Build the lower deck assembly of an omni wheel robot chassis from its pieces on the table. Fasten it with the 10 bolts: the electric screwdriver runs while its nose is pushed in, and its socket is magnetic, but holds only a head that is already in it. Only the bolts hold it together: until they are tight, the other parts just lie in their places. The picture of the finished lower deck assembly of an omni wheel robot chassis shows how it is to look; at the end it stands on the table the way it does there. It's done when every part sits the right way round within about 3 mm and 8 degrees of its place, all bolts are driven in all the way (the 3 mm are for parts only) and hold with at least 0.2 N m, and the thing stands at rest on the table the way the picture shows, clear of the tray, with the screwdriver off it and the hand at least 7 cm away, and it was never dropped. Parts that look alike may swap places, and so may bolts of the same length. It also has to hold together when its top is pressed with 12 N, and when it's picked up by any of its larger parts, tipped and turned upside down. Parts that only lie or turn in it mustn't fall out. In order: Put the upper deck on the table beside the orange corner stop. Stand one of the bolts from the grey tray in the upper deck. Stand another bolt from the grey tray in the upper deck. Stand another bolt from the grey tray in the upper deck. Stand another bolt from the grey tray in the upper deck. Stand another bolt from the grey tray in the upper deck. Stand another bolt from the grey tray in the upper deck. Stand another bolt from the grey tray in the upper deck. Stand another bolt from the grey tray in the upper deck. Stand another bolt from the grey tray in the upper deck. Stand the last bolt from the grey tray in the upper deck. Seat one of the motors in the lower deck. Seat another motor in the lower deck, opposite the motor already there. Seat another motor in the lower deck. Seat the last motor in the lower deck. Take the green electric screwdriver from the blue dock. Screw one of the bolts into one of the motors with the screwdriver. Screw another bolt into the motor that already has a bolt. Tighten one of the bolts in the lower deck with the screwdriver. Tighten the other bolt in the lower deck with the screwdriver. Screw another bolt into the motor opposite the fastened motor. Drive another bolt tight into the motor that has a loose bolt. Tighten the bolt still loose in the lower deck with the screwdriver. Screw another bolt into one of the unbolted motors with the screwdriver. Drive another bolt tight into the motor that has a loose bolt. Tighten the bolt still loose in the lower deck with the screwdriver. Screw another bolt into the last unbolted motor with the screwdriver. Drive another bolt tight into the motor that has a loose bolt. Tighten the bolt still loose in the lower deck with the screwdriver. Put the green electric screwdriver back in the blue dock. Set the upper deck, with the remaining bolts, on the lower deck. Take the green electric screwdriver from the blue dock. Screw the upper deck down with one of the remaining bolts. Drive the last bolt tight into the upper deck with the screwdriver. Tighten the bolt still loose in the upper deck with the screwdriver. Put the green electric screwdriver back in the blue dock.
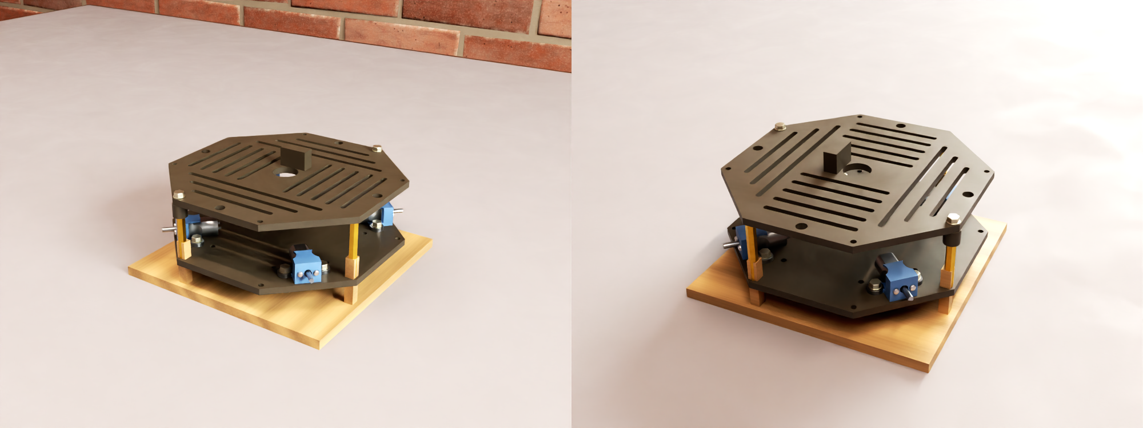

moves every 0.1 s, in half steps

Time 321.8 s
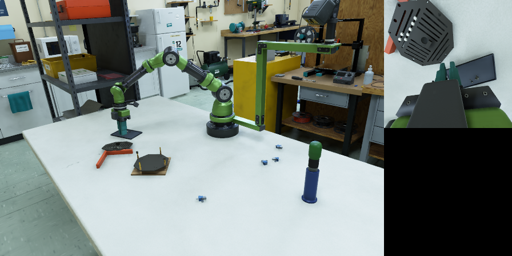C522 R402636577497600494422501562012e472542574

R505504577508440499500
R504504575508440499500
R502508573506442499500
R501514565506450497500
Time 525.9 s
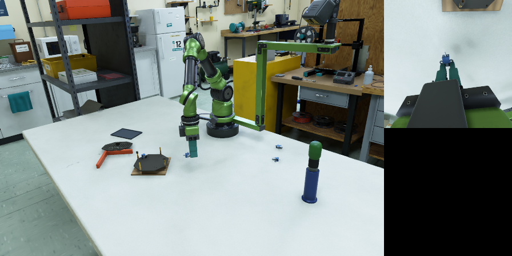C522 R491627488502600495496505600011e499528556

R404498519496562497500
R408498525496562497500
R407500529496562497500
R407502531496562497500
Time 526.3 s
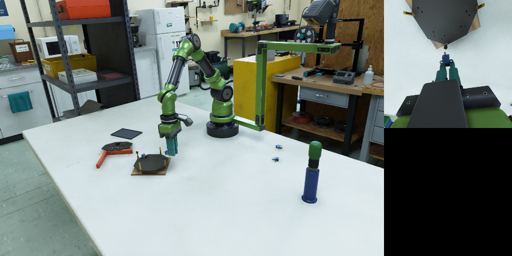C522 R470626494501600492542507590011e494528560

R409508532496560497500
R425524528496542497500
R447540521498520498500
R472544510500506500500
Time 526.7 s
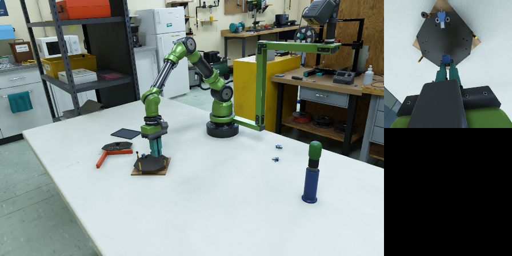C522 R454631500501599489569507572011e489532561

R490540503
R500526500
hold
hold
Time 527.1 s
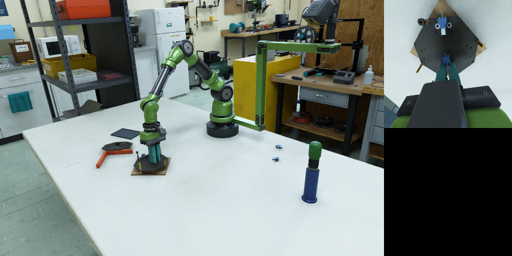C522 R453637500500599490569507572011e486534559

hold
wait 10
R500504500
R500512500
R500516500
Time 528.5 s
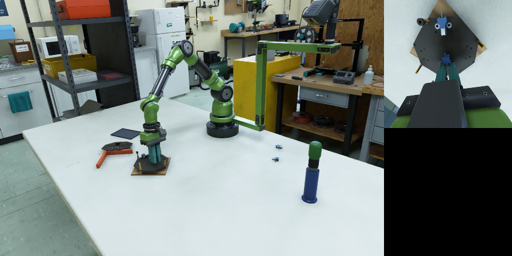C522 R453638500500599490569507572011e486534559

R500512500
hold
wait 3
R500500498500500500514
R500500498500500500509
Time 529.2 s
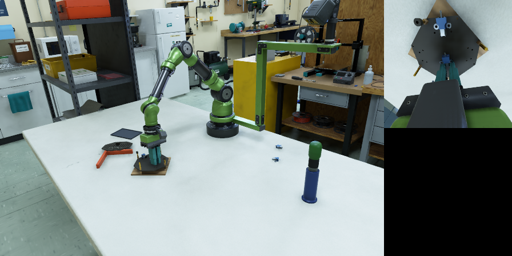C522 R453640500500599490569507572011e486535559

R500500500
hold
hold
hold
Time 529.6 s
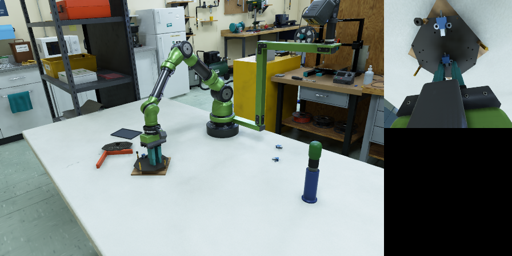C522 R453640500500599490569507572020e486535559

hold
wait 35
R500498500500500498500
R500484502490500484500
R497470504478498469500
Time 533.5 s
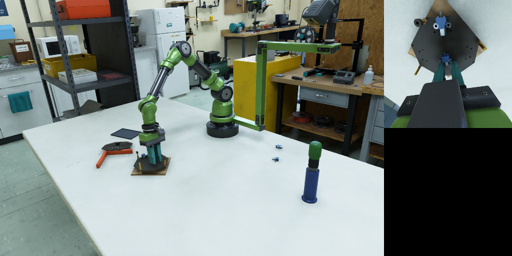C522 R453637500508599485569506572020e484535561

R488466512469498459500
R479472519464498455536
R471482522462498452500
R469490522462498452500
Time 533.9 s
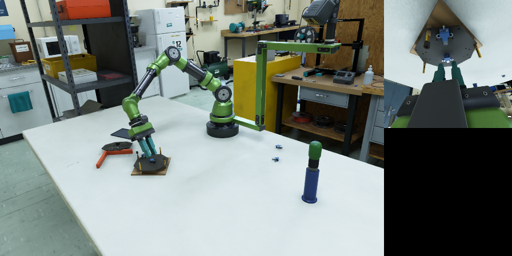C522 R449632504535586464569502572020e472542576

R473498522469498461500
R479506519480498473500
R490506511490500486500
R497504504497500495500
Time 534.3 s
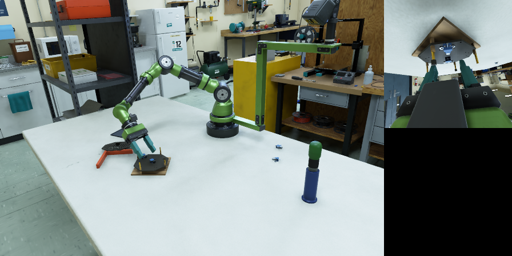C522 R445632508552569450569500572056e463554584

hold
hold
hold
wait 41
R502504498500502500466
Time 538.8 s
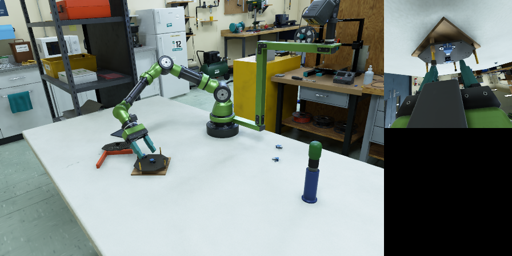C522 R445633508552569450569500573056e463554584

R511512493500504500500
R515516492500506500500e499502506
hold
R502504498
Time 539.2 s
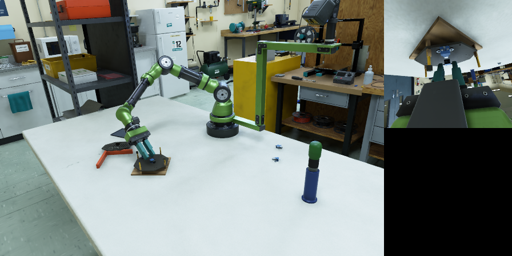C522 R447635506551569449571500570022e463554584

hold
hold
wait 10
R502504498
R505510495
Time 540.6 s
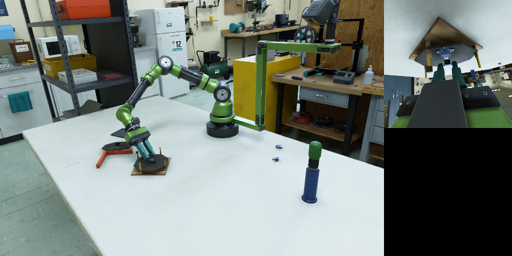C522 R447635506551570449571500570022e462554584

R507514491
hold
R502502498
hold
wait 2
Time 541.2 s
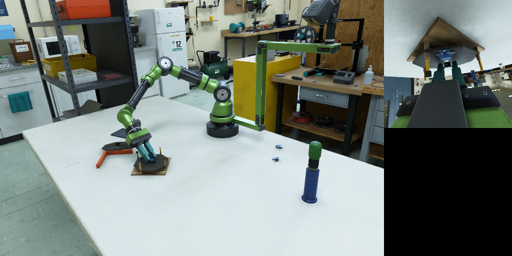C522 R448637505551569449571500570022e462555584

hold
hold
hold
hold
R500500500500500500478
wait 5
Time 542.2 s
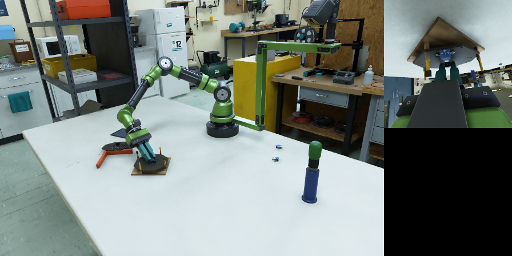C522 R448637505551569449571500571014e462555584

hold
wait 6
R500496500513500508500
R500492500531502521500
R502490498546504533500
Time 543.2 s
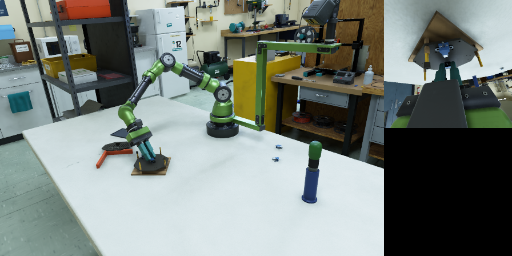C522 R448636505543581460572496569014e465550579

R500490498552506536500
R500490500551506538500e563452428
R498488502549506537500
R495488503549506539500
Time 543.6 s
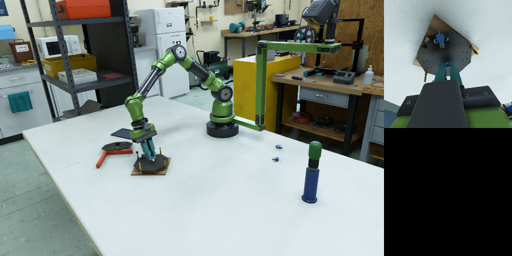C522 R448634505520597489576491564014e479539563

R494490503549506539500
R493492505549506541500
R495496507549506541500
R495498509548506543500
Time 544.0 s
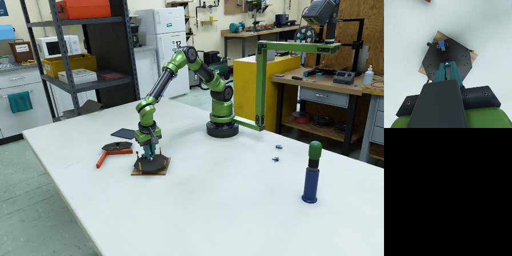C522 R447633507488595530582493557014e490539547

R495498509546506543500
R495500507543506540500
R495502507539504536500
R497502506529502526500
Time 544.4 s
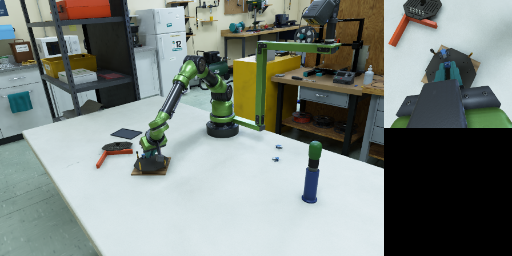C522 R446633508466575557585499552014e499546533

hold
hold
hold
R500502500500500500500
hold
